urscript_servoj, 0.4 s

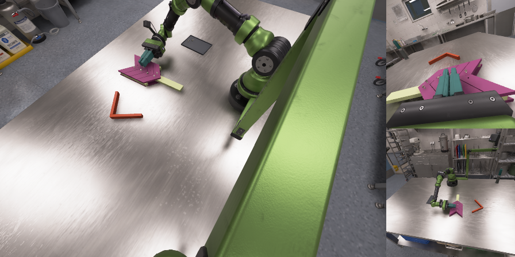R joints 8 69 -6 72 37 121 3, 492 111 814, -7 99 -12, 99 6 -12, 6. Camera 11 450 1282, 21 -34 -92, -85 -52 0
servoj([0.1444, 1.2075, -0.1029, 1.2491, 0.6442, 2.1069, 0.0505])
rq_move(239)

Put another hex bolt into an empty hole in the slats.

servoj([0.1458, 1.2146, -0.1005, 1.2447, 0.6433, 2.1030, 0.0506])
rq_move(220)
